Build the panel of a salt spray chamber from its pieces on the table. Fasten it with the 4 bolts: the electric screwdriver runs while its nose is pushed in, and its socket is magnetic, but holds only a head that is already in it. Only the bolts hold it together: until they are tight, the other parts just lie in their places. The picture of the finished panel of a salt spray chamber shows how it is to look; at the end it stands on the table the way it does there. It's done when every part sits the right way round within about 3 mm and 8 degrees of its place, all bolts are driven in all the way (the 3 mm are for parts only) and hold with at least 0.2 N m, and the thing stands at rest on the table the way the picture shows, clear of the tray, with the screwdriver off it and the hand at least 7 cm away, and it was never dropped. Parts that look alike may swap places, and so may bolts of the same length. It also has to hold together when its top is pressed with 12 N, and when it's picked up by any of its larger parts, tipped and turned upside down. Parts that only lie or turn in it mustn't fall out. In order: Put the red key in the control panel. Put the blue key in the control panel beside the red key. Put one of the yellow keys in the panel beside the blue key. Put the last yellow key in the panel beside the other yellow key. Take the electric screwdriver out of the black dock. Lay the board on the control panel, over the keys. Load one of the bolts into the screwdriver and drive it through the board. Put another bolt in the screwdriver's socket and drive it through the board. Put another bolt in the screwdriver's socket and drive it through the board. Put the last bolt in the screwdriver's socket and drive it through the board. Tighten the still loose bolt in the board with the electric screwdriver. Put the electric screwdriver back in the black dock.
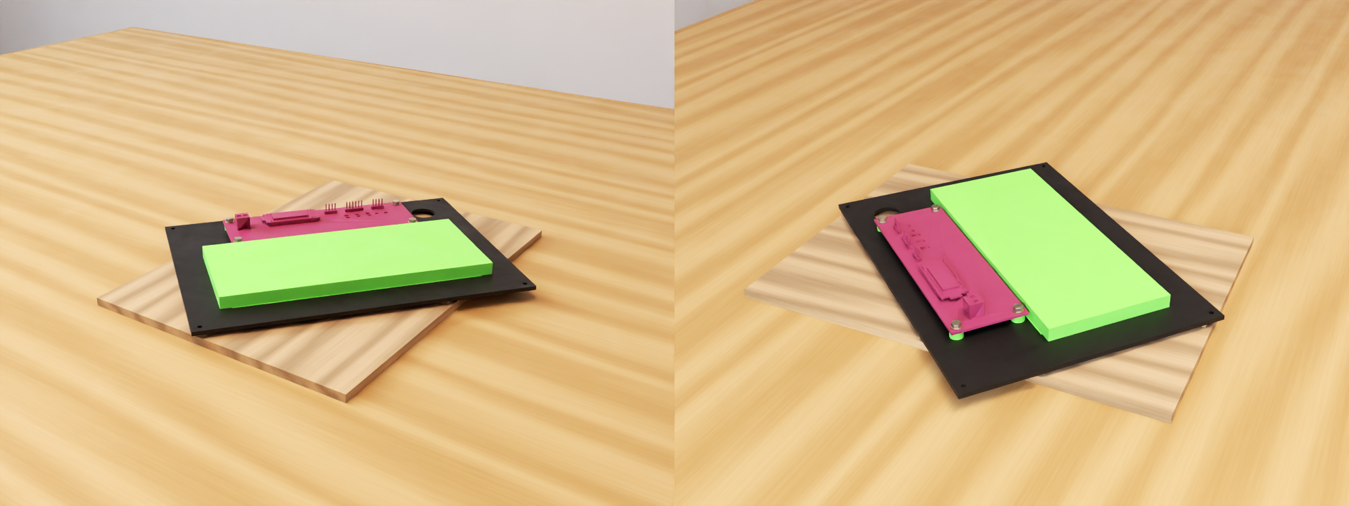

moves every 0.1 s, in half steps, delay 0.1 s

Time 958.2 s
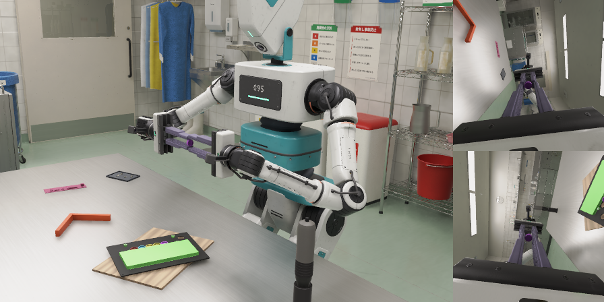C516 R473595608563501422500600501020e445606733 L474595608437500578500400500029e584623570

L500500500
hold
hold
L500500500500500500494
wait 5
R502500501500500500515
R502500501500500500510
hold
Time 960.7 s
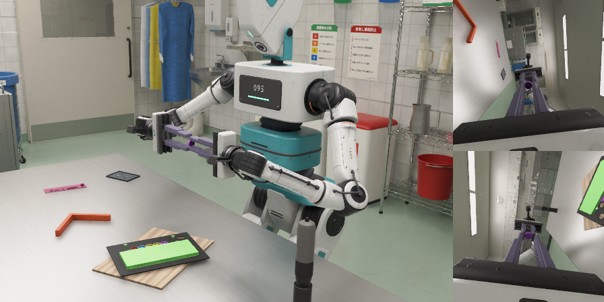C516 R470596611563502422499600502030e445604736 L476596605437501578498400500020e586623569

R464516551525500520500 L499536460494498467500
R461526554537500530500 L488546467489496453500
R461536554543500535500e476420527 L481552469490492446500
R460542552545500537500 L480554468489488444500
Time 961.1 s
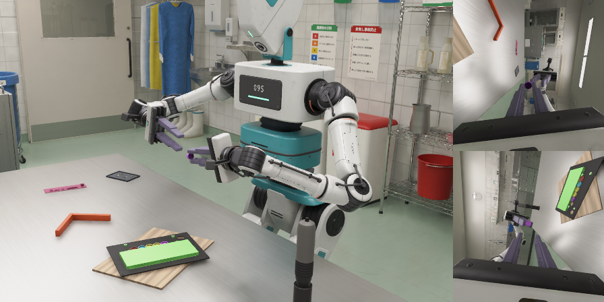C516 R462601623559534427479594527034e441589744 L474605597439526575466406505020e584613560

R461546554545500537500 L480554468486486445500
R463548555545498537500 L481552469486482445500
R463548555545498537500 L484550469486480447500
R462548557545500537500 L485548467485478449500
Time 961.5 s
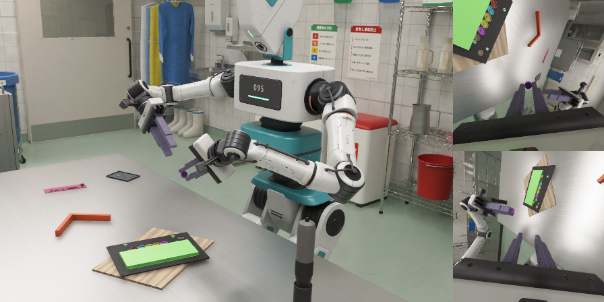C516 R454611635544571446455570555034e438580743 L469617590448557564430429507020e575603553

R461546558545500537500 L484548466482474449500
R461544558545500537500 L484546466481472451500
R461542558545500537500 L483546463480470455500
R461542558545500537500 L483546463478468457500
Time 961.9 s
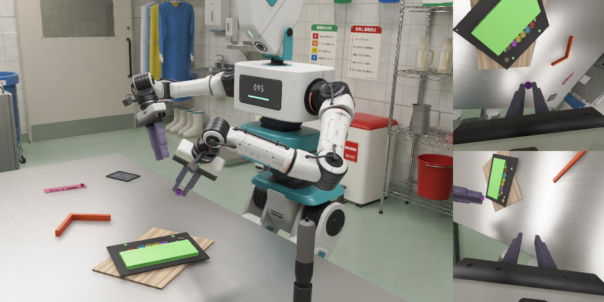C516 R445621648520595475441532574034e435576738 L466627583464582545408461497020e562595552

R463540555540500533500 L483546463477466458500
R466534552533500526500e492492481 L486544463473466460500
R470528543523500516500 L488544464472464462500
R479520529511500509500 L490544468471464466500
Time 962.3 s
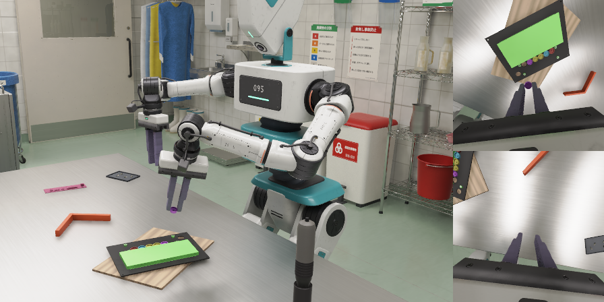C516 R437629659501600499438501578034e433575734 L463638575484597520404489476020e546590556

R489512517 L495548475471466472500
R498504506500498500500 L500550482475472477500
L502546488483482486500e472498521
L499536494491492495500
